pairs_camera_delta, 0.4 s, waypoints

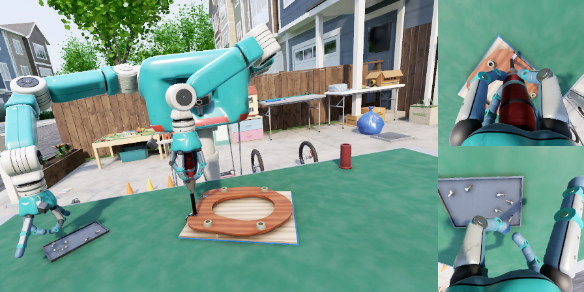R -473 243 638, 12 96 25, -99 13 -1, 9, tips 0 -11 111, 96 0 108, 0 12 111, -92 0 112. L -82 81 641, 8 96 25, -95 -1 31, 28, tips 0 24 122, 18 0 122, 0 -18 123, -24 0 122. Base. Camera 382, -12 -96 -25

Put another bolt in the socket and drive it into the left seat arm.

R: position x=+0 y=+0 z=+0 grip=+1 thumb thumb_x=+0 thumb_y=+0 thumb_z=+0 index index_x=+0 index_y=+0 index_z=+0 middle middle_x=+0 middle_y=+0 middle_z=-1 ring ring_x=-4 ring_y=+0 ring_z=-4 | L: position x=+0 y=+1 z=+0 rotation rx=+0.0 ry=+0.0 rz=+0.0 grip=-15 thumb thumb_x=+1 thumb_y=-30 thumb_z=-19 index index_x=-37 index_y=+3 index_z=-29 middle middle_x=+4 middle_y=+36 middle_z=-27 ring ring_x=+40 ring_y=+2 ring_z=-32 | base forward=+0 left=+0 turn_left=+0.0
